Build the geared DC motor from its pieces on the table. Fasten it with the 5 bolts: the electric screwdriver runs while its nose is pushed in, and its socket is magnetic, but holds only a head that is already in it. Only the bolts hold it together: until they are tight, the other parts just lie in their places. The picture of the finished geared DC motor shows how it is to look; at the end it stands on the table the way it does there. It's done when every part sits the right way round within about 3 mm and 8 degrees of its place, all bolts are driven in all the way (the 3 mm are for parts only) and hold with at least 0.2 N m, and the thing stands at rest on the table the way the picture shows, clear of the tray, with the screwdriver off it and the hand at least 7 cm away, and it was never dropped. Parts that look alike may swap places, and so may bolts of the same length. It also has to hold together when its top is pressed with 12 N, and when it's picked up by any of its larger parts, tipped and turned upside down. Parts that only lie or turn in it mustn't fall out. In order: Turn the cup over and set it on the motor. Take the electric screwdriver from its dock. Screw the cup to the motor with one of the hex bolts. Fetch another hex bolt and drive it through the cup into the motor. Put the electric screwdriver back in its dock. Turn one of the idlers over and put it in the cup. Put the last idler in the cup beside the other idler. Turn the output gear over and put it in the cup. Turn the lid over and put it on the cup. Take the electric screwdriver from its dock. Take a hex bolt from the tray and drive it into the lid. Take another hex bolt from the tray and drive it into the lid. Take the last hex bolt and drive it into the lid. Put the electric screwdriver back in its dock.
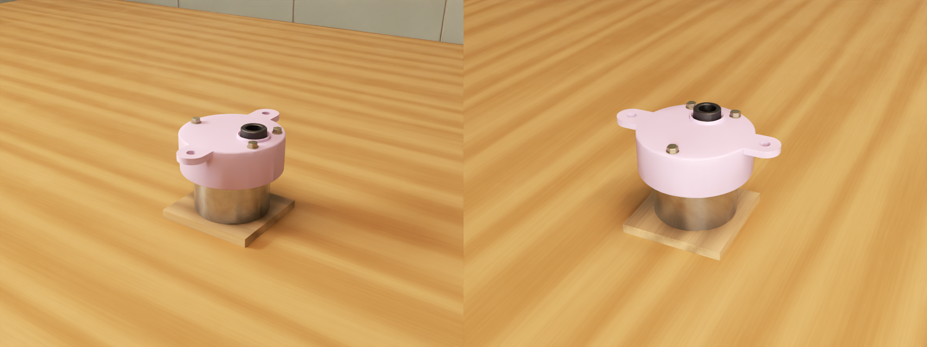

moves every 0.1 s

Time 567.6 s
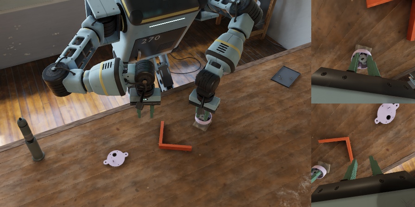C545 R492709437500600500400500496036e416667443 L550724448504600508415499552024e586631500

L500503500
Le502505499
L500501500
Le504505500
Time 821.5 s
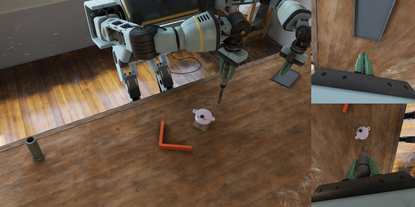C545 R569677461500600501441500581030e492634453 L653721515475595484567505426002e640654595

L486494491493516503500
L486494491492516502500
L486495491491516502500
L486496492491516503500
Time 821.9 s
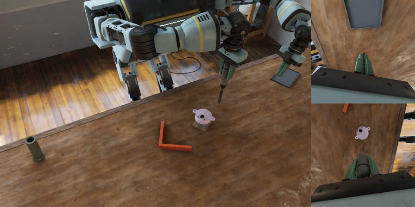C545 R569677461500600501441500581030e492634453 L647719511467592479547497412002e640654594

L486496491491516502500
L486496491491516502500
L485496491491515502500e501496495
L485496491490515502500
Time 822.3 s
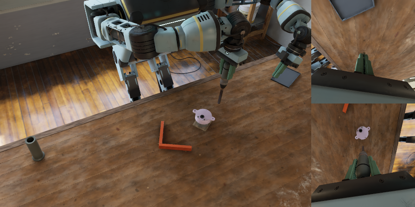C545 R569676461501600500441500581030e492634453 L641717507459588476525485404002e641654593

L486496491490515501500
L486498491490515501500
L486497491489515501500
L486497491489514501500
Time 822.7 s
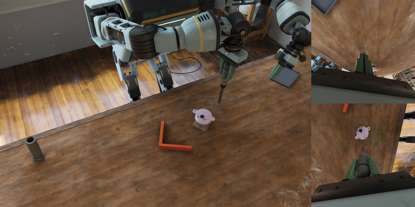C545 R569677461500600501441500581030e492633453 L635716503452583472503470405002e641653591

L486497491488514501500
L486497491488514501500
L486497491488514501500
L486498491488513501500
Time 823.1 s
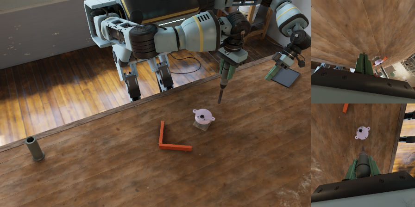C545 R569677461500600501441500581030e492633453 L628714499445577469484453413002e641654589

L486499491487513500500
L486498492487513500500
L486498492487513500500
L486499492487512500500
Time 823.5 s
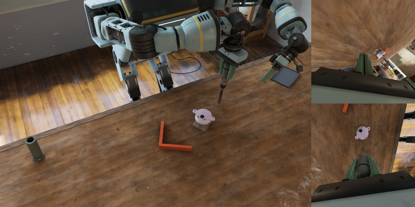C545 R569677461500600501441500581030e492633453 L622714495439571466468438429002e642655587

L486499491486512500500
L486499491486512500500
L486499491486511500500
L486500491485511499500
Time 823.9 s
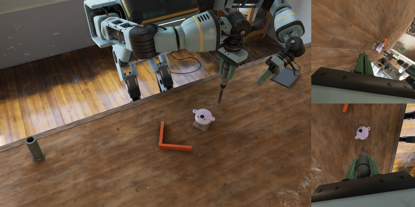C545 R569677461500600501441500581030e492633453 L616713491433564463456425450002e642657585

L486501492485511499500
L487500492485510499500e501501494
L487500492485510499500
L486500491485510499500
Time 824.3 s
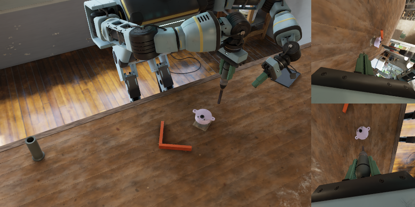C545 R569677461500600501441500581030e492634453 L610714487428556460449417476002e642658582

L486500491484509499500
L487501492484509499500
L487501492484509499500
L487502492484508499500
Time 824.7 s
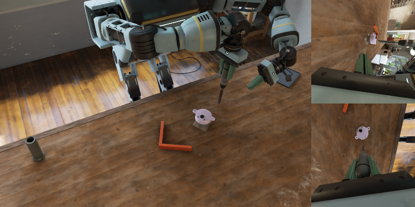C545 R569677461500600500441500581030e492634453 L604714483423548458446416504002e642661579

L487502492484508499500
L486502492483508498500
L486502491483507498500
L486502491483506499500
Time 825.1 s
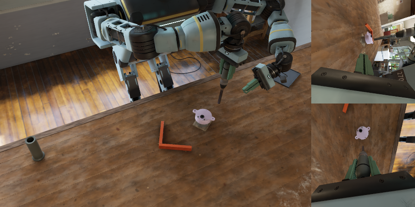C545 R569677461500600501441500581030e492634453 L598715479419539456445422531002e642665576

L487503491483506498500
L487503491483506498500
L487503491483506498500
L487503492483506498500
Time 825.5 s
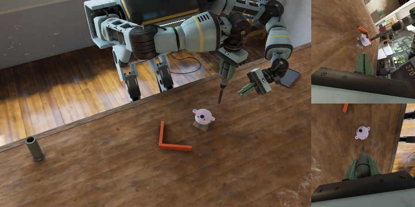C545 R569677461500600501441500581030e492634453 L592716475416530455447435555002e641671573

L487503492482505498500
L487504492482504498500e496511492
L487504492482504498500
L486504491482504498500
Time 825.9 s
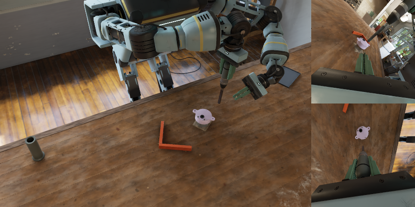C545 R569677461501600501441500581030e492633453 L587718472414521453449455573002e640676569

L486506492483503498500
L487504492482503498500
L487504492482503498500
L486505492482503498500
